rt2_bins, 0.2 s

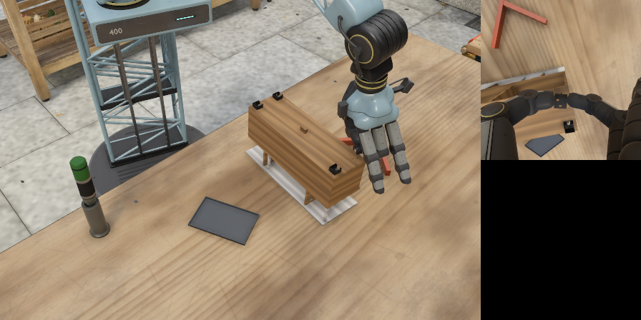R 811 348 951, 1 12 -99, 100 -5 0, 16, tips 0 -20 157, 30 117 164, 0 19 159, -30 116 165. Base. Camera 1377 -184 1638, -65 28 -71, 39 92 0

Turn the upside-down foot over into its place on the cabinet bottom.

0 126 124 130 154 134 137 231 128 128 128 128 128 128 128 128 128 128 128 127 128 128 128
